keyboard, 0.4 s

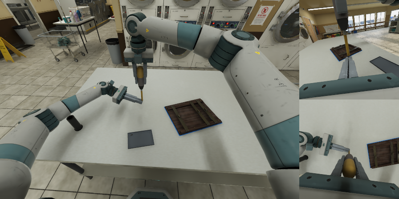R -47 345 497, 0 100 0, 100 0 -6, 35. L -57 506 502, 94 25 -22, -23 0 -97, 2. Base. Camera 617, 0 70 72, 100 0 0

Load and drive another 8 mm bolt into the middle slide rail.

R> d2 e3 x10 L> x2
